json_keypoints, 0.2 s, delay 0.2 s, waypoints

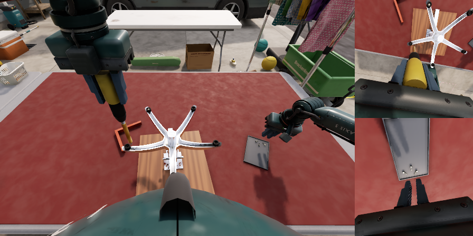R 508 -386 71, 22 11 -97, 29 94 17, 12. L 358 136 401, -1 0 -100, -3 -100 0, 34. Base. Head 0 47. Camera 109 0 605, 68 0 -73, 0 -100 0
{"right": {"points": [481.0, -398.7, 187.7, 502.9, -400.9, 68.6, 512.1, -370.4, 74.1]}, "left": {"points": [359.3, 135.6, 521.4, 357.2, 108.4, 401.4, 358.7, 162.8, 401.4]}, "base": [0.0, 0.0, 0.000], "head": [0.001, 0.822]}

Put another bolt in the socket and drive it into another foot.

{"right": {"points": [478.6, -393.3, 157.0, 507.7, -414.8, 41.5, 513.0, -382.9, 41.4]}, "left": {"points": [353.0, 152.4, 517.4, 351.5, 142.6, 397.4, 352.0, 162.6, 397.4]}, "base": [-0.1, -0.3, 0.000], "head": [0.002, 0.821]}
